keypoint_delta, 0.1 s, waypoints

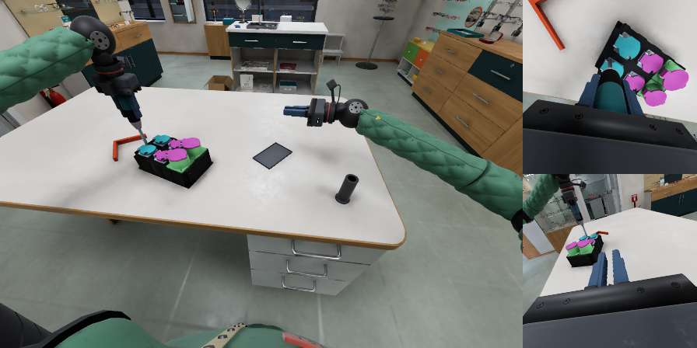R 91 321 617, -95 10 29, 29 1 96, 11. L -430 316 587, -2 100 -1, 99 2 -13, 36. Base. Camera 529, 0 72 70, 100 0 0

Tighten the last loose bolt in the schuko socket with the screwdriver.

R500500499500503501500503501 L495506497500500505512502502 B500500500
